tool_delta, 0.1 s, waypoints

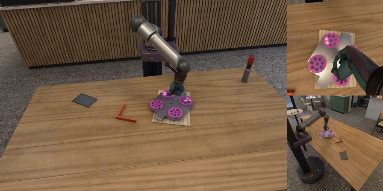R 124 779 958, -51 82 -26, 47 52 71, 0, tips 17 38 106, 19 51 108, 6 43 72, -10 40 63, -21 40 58. Base. Camera 877, -3 62 78, 100 4 0

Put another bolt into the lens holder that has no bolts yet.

R505496493514494507500t500500500i500498499m500500500r500500499l500500500 B500500500
